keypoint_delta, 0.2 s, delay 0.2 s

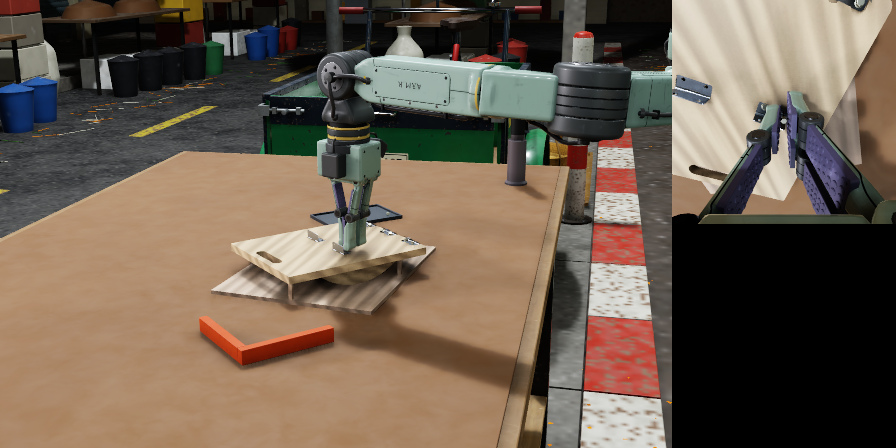R 13 415 1358, 0 100 0, 78 0 -62, 5. Base. Camera 483, -1 28 96, 100 2 0

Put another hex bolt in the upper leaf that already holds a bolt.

R499504501505500496496500503 B500500500
